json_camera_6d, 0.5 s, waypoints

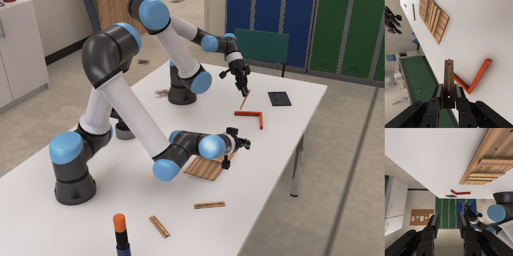R 175 47 1582, 42 -5 91, -89 -21 40, 36. L 246 -177 1981, 25 92 -30, -12 33 93, 22. Camera 1013, -2 -85 -52
{"right": {"position": [0.175, 0.047, 1.582], "rotation": [-0.172, 0.976, 0.135, -0.893, -0.213, 0.397], "gripper": 0.036}, "left": {"position": [0.246, -0.177, 1.981], "rotation": [-0.962, 0.194, -0.194, -0.121, 0.335, 0.934], "gripper": 0.022}}

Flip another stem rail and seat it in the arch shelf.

{"right": {"position": [0.178, 0.046, 1.587], "rotation": [-0.169, 0.976, 0.138, -0.893, -0.211, 0.398], "gripper": 0.036}, "left": {"position": [0.238, -0.136, 1.874], "rotation": [-0.845, 0.208, 0.492, 0.534, 0.328, 0.779], "gripper": 0.017}}
